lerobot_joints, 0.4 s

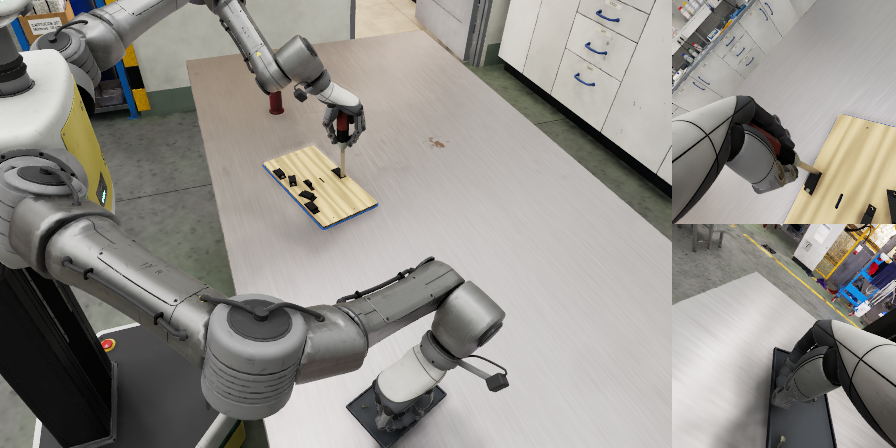R joints 66 70 -80 83 104 -105 -157, 543 -518 6, 1 -3 -100, -100 -7 -1, 0, tips 19 45 122, 20 56 123, 7 48 70, -11 46 62. L joints 94 60 -103 118 53 -52 80, 661 144 125, -2 5 -100, -97 26 3, 20, tips 15 -30 134, 26 -66 135, 7 -66 135, -11 -47 60. Torso joints 610. Base. Camera 327 -848 794, 22 70 -67, 95 -30 0
{"right_j1.pos": 65.5, "right_j2.pos": 69.6, "right_j3.pos": -80.5, "right_j4.pos": 83.0, "right_j5.pos": 104.1, "right_j6.pos": -104.7, "right_j7.pos": -157.5, "right_grip.pos": 0, "right_thumb_x.pos": 18.7, "right_thumb_y.pos": 44.6, "right_thumb_z.pos": 122.0, "right_index_x.pos": 19.7, "right_index_y.pos": 56.4, "right_index_z.pos": 122.7, "right_middle_x.pos": 7.0, "right_middle_y.pos": 48.3, "right_middle_z.pos": 69.6, "right_ring_x.pos": -10.6, "right_ring_y.pos": 46.2, "right_ring_z.pos": 61.9, "left_j1.pos": 94.1, "left_j2.pos": 60.3, "left_j3.pos": -102.7, "left_j4.pos": 118.2, "left_j5.pos": 52.7, "left_j6.pos": -52.4, "left_j7.pos": 79.8, "left_grip.pos": 19, "left_thumb_x.pos": 15.2, "left_thumb_y.pos": -29.9, "left_thumb_z.pos": 133.8, "left_index_x.pos": 25.7, "left_index_y.pos": -65.9, "left_index_z.pos": 134.9, "left_middle_x.pos": 7.0, "left_middle_y.pos": -65.8, "left_middle_z.pos": 134.9, "left_ring_x.pos": -11.0, "left_ring_y.pos": -46.9, "left_ring_z.pos": 60.2, "t1.pos": 610.1, "forward.pos": 0.0, "left.pos": 0.0, "turn_left.pos": 0.0}

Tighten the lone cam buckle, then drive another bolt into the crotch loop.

{"right_j1.pos": 65.4, "right_j2.pos": 69.5, "right_j3.pos": -80.5, "right_j4.pos": 82.9, "right_j5.pos": 104.0, "right_j6.pos": -104.4, "right_j7.pos": -157.5, "right_grip.pos": 0, "right_thumb_x.pos": 16.7, "right_thumb_y.pos": 48.4, "right_thumb_z.pos": 120.9, "right_index_x.pos": 19.9, "right_index_y.pos": 52.5, "right_index_z.pos": 121.3, "right_middle_x.pos": 7.0, "right_middle_y.pos": 48.4, "right_middle_z.pos": 69.7, "right_ring_x.pos": -10.5, "right_ring_y.pos": 46.3, "right_ring_z.pos": 61.9, "left_j1.pos": 96.8, "left_j2.pos": 60.9, "left_j3.pos": -103.4, "left_j4.pos": 118.6, "left_j5.pos": 55.4, "left_j6.pos": -52.1, "left_j7.pos": 79.0, "left_grip.pos": 5, "left_thumb_x.pos": 7.2, "left_thumb_y.pos": -60.9, "left_thumb_z.pos": 122.2, "left_index_x.pos": 22.7, "left_index_y.pos": -51.8, "left_index_z.pos": 128.9, "left_middle_x.pos": 6.6, "left_middle_y.pos": -54.5, "left_middle_z.pos": 130.1, "left_ring_x.pos": -11.0, "left_ring_y.pos": -47.0, "left_ring_z.pos": 60.2, "t1.pos": 611.1, "forward.pos": 0.0, "left.pos": 0.0, "turn_left.pos": 0.0}
